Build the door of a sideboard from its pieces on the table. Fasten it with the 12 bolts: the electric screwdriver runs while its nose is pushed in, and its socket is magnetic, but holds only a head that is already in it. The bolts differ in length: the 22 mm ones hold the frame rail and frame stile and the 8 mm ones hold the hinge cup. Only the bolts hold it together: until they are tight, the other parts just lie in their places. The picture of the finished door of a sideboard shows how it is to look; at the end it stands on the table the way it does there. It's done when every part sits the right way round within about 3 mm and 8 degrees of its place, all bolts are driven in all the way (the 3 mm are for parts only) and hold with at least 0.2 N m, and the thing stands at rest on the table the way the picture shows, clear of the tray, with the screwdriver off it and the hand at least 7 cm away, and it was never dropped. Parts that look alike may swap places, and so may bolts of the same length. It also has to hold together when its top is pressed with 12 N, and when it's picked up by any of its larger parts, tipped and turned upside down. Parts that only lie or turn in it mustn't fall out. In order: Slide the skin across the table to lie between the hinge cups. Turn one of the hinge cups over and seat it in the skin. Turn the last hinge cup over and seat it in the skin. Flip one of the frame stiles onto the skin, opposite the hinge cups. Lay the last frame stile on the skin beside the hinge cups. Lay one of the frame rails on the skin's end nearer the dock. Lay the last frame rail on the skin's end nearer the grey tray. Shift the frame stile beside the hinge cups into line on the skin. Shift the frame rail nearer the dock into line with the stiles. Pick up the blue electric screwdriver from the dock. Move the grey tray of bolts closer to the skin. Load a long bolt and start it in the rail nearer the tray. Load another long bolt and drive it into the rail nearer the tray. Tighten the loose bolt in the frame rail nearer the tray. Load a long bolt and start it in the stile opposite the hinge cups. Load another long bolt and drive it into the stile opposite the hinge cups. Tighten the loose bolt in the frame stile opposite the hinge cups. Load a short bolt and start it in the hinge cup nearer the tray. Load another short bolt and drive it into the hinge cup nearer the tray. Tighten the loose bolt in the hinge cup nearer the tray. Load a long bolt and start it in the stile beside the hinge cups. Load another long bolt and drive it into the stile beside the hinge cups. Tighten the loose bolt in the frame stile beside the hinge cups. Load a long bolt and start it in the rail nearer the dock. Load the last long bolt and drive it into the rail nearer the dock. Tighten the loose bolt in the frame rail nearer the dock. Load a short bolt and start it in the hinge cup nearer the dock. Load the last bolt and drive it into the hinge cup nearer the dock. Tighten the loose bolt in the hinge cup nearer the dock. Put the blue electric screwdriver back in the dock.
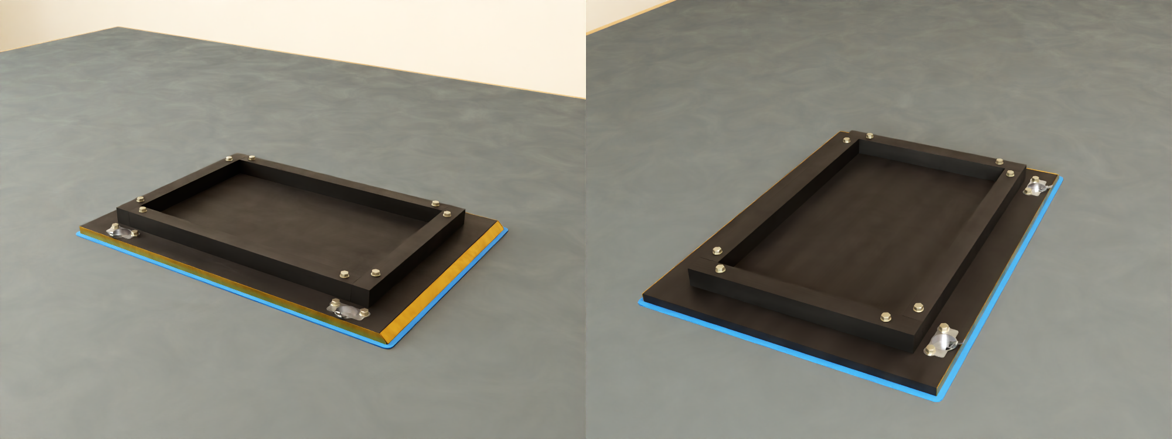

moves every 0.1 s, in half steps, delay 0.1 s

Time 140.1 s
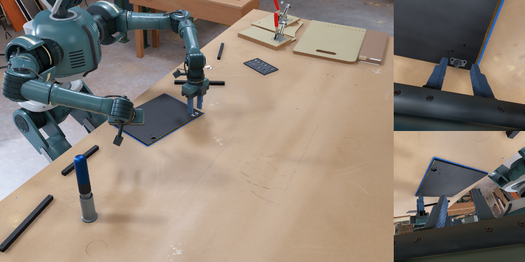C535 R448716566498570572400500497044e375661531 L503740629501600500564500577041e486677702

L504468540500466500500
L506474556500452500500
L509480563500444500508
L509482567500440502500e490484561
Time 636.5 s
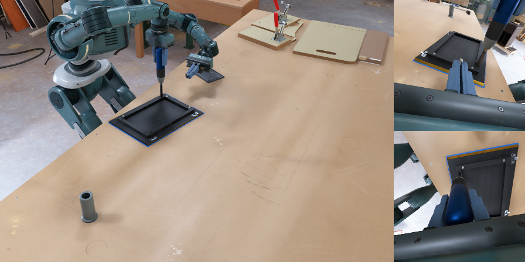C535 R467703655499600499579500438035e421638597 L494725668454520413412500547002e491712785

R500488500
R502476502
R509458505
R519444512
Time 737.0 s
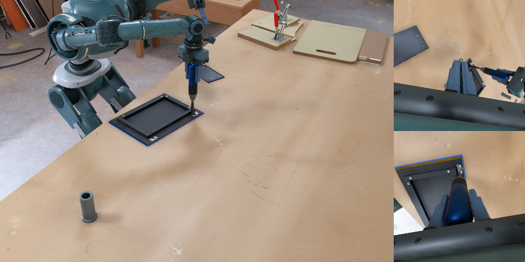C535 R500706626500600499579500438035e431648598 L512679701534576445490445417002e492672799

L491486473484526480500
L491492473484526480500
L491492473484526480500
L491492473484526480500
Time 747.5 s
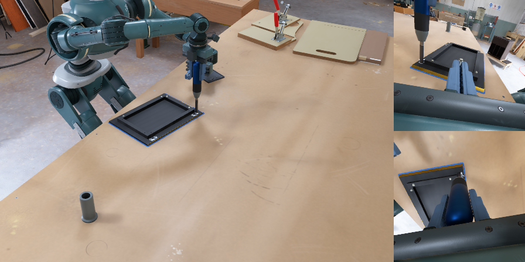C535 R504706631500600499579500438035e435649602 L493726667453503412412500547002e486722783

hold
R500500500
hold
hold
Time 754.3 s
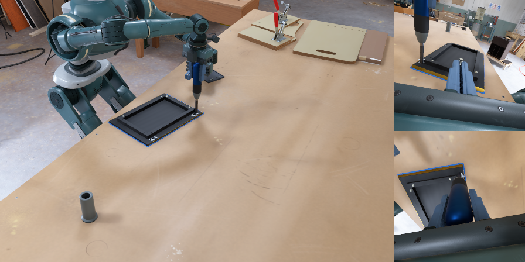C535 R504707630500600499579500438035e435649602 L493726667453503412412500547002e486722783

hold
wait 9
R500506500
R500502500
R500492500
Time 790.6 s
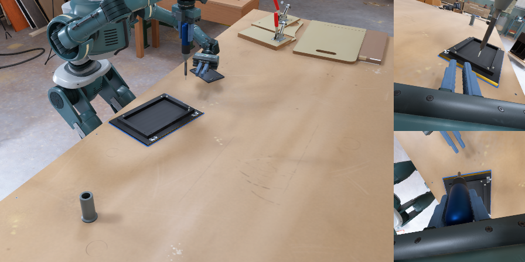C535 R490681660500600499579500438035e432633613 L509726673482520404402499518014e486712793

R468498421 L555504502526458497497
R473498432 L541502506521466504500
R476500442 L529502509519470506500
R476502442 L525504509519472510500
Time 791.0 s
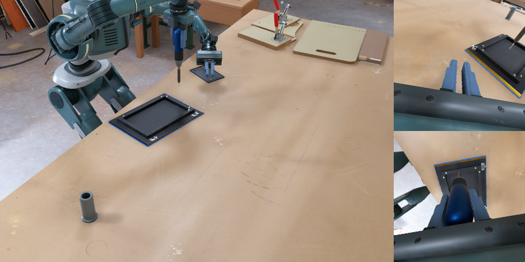C535 R484681645500600499579500438035e424634601 L519727674508536407400498491011e490698796

R474502438 L519504510518472514500
R471502437e458506460 L515508513518470518500e504498498
R469504429 L516508516522466522500
R465506417 L518510518525462528500
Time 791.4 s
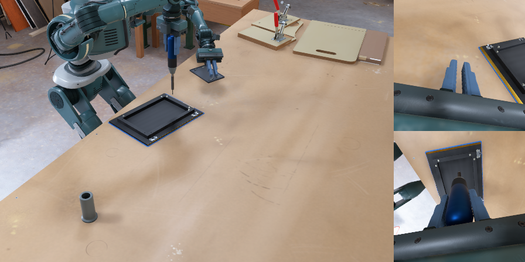C535 R478682630500600499579500438035e414636592 L522728677522551417406489468011e492695795

R465510409 L518510520525458532500
R462510407 L514512523527458531500
R460512408e438522462 L510512523525458532500
R460514408 L506510523523456532500
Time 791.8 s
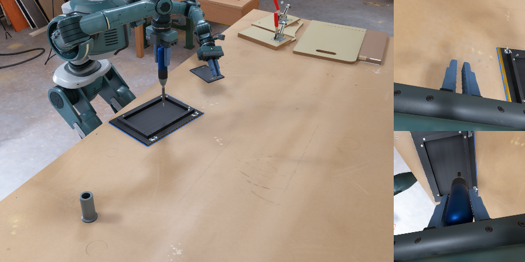C535 R470685610500600499579500438035e401642582 L526730681530571437424478438011e495696790

R463516411 L502510524521454530500
R465520417 L496512524517452528500
R471522429 L492512525515450529500
R479520448 L491512525513450529500
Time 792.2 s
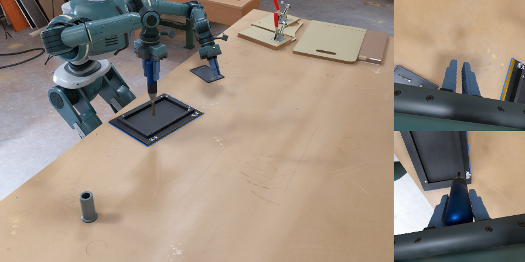C535 R462690593500600499579500438035e391649577 L525733686532585458457474414011e499697783

R486516465 L489512525511450527500e514496476
R492512483e488502497 L485512528511448527500
R497508494 L485510528513448527500
L485510526513450527500
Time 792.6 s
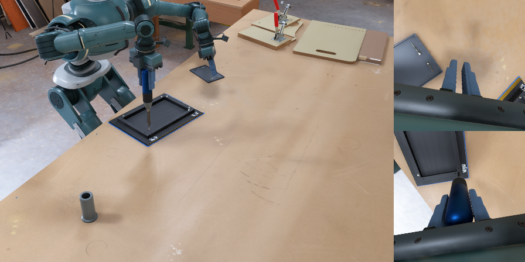C535 R460693588500600499579500438035e387650575 L523735692526594477498477403011e502696779

L485510526511450527500e508496481
L485510526511448525500
L485510526513450525500
L482514524511454525500
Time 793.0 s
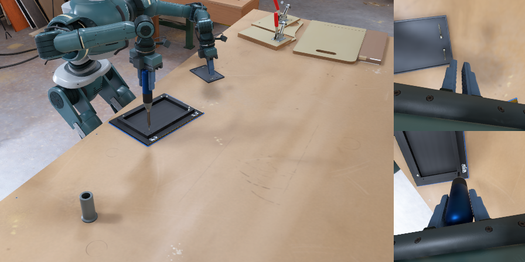C535 R460693588499600499579500438035e388650575 L519738697513599493538489408011e503696775

L486516518508460521500
L489518513508470515500
L493516509505482510500
L496516504503492506500
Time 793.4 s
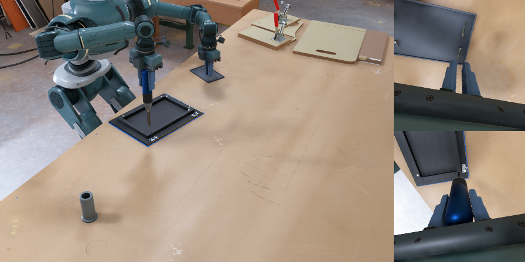C535 R460693588499600499579500438035e388650575 L517741700501600500559499419011e503698774

L498510502500496502500
L500504500
L500500500
hold
hold
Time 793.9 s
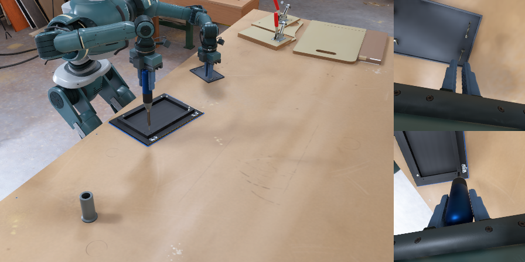C535 R460693588499600499579500438035e388650575 L517742701500600500560500420011e503698774

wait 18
L500500502
R502498504 L507502505
R505500506 L513506509
R505504510 L517510512
R505508510 L520512516
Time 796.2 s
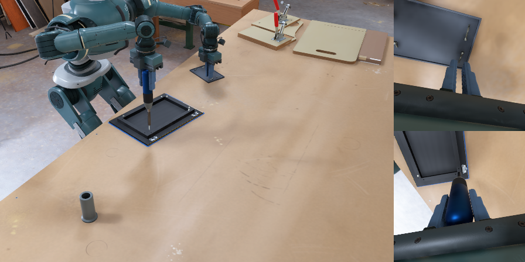C535 R461694588499600499579500438035e388650576 L519743702500600500560500420011e502698775

R505510506 L515514513
R502510504 L507514505
R500508502 L500510502
R500508500 L498504504
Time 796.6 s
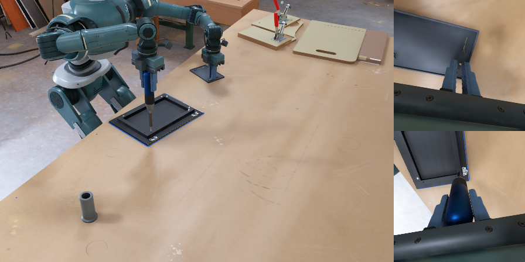C535 R462696590499600499579500438035e389651575 L521746704500600500560500420011e501699777

R500506500 L496502504
R500504500 L496502504
L498504502
L498504500
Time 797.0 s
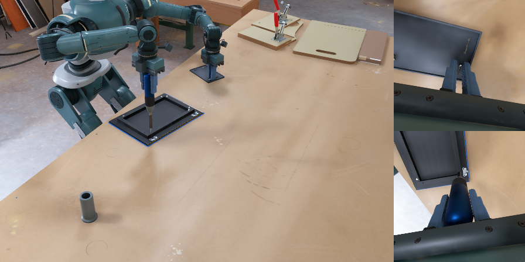C535 R462698589499600499579500438035e389651575 L521747705500600500560500420011e501699778

L498502496
L497500494
L493500495
L491500493
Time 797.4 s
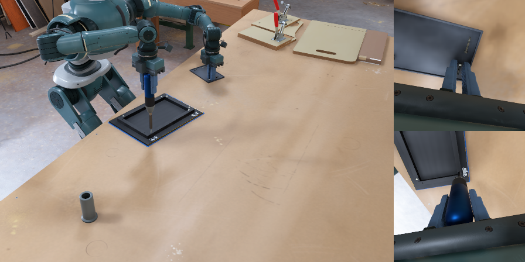C535 R462698589499600499579500438035e389651575 L520747704500600500560500420011e501699777

L491502493
L493504495
hold
hold
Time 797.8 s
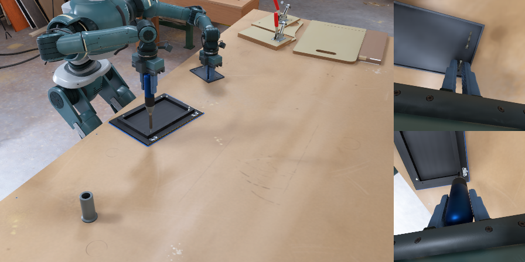C535 R462698589499600499579500438035e389651575 L519748703501600500560500420011e501700776

L498502500500500500489
hold
hold
hold
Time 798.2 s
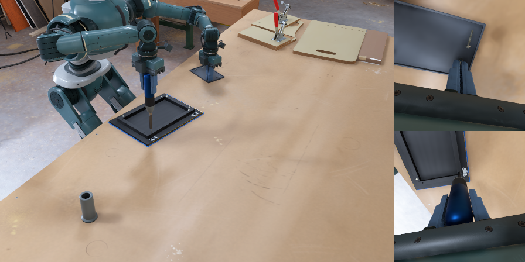C535 R462698589499600499579500438035e389651575 L518748703501600500560500420001e501700776

hold
hold
hold
hold
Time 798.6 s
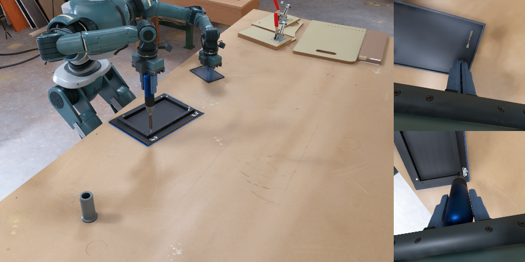C535 R462698589499600499579500438035e389651575 L519748703501600500560500420001e501700776

hold
hold
hold
hold
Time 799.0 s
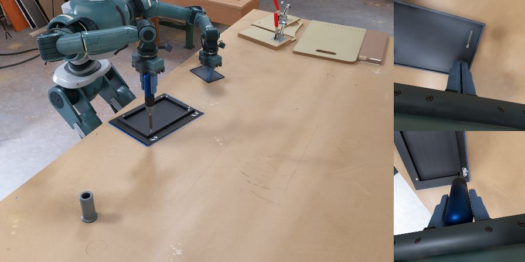C535 R462698589499600499579500438035e389651575 L519748703501600500560500420001e501700776

hold
hold
hold
hold
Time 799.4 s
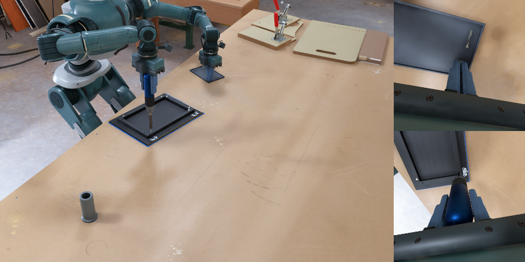C535 R462698589499600499579500438035e389651575 L519748703501600500560499420002e501700776

R500500500
R500502500
R500506500
R500510500
R500512500
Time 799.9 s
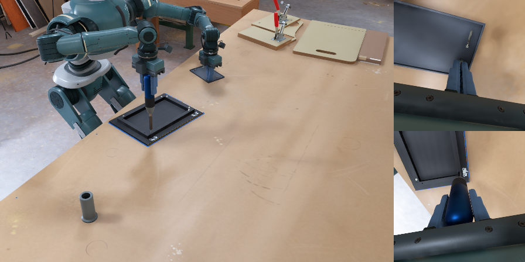C535 R462700589499600499579500438035e389652575 L519748703501600500560499420002e501700776

R500512500
R500510502
R500510502
R500512500
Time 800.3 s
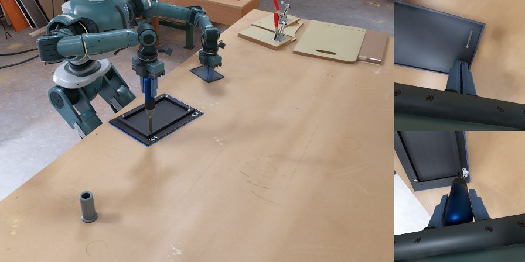C535 R462701590499600499579500438035e389653575 L519748703501600500560499420002e501700776

R500510500
hold
hold
hold
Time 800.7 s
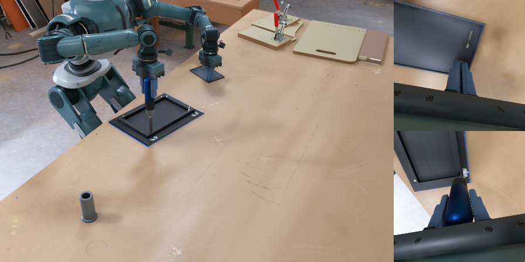C535 R462702590499600499579500438035e389653575 L519748703501600500560499420002e501700776

R500508500
hold
hold
hold
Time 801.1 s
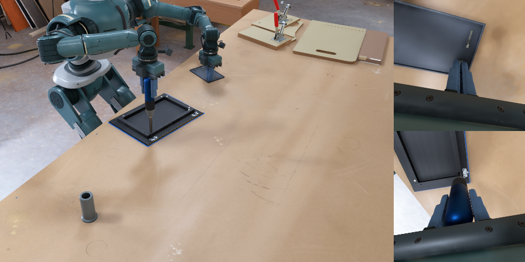C535 R462702590499600499579500438035e389653575 L519748703501600500560499420002e501700776

R500508500
hold
hold
R500508500
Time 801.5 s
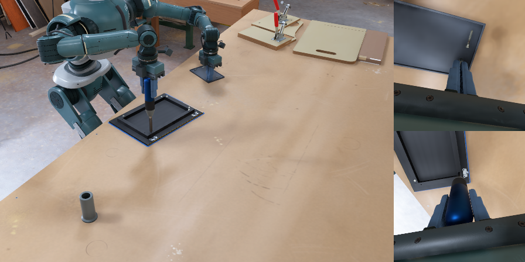C535 R462702590499600499579500438035e389653575 L519748703501600500560499420002e501700776

hold
R500508500
hold
R500508500
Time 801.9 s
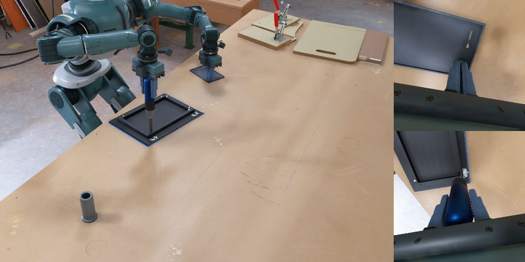C535 R462702590499600499579500438035e389653575 L519748703501600500560499420002e501700776

hold
R500510500
hold
hold
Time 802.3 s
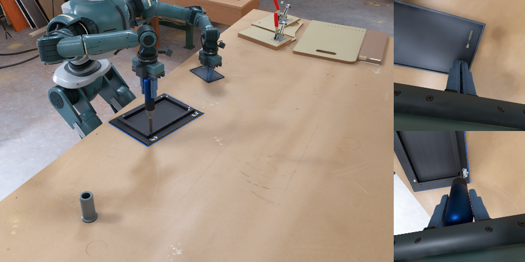C535 R462702590499600499579500438035e389653575 L519748703501600500560499420002e501700776

hold
hold
hold
hold
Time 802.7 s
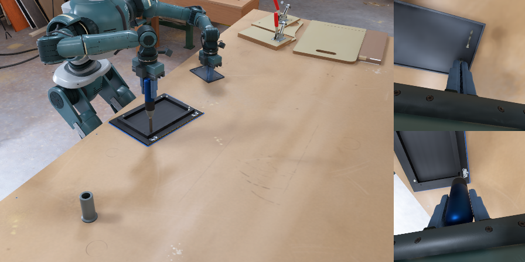C535 R462702590499600499579500438035e389653575 L519748703501600500560499420002e501700776

hold
R500508500
hold
hold
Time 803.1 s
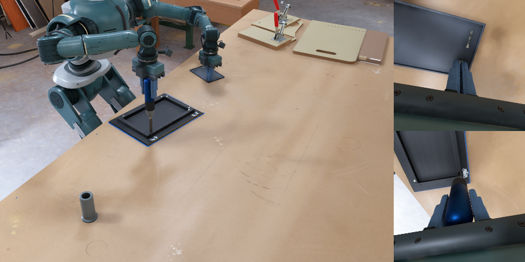C535 R462702590499600499579500438035e389653575 L519748703501600500560499420002e501700776

R500508500
hold
hold
hold
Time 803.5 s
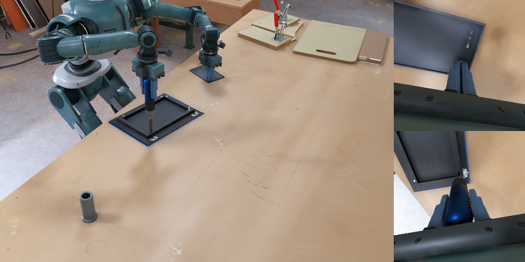C535 R462702590499600499579500438035e389653575 L519748703501600500560499420002e501700776

hold
hold
hold
R500508500
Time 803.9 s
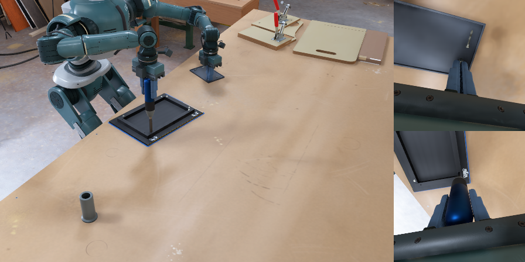C535 R462703590499600499579500438035e389653575 L519748703501600500560499420002e501700776

hold
R500508500
hold
R500508500
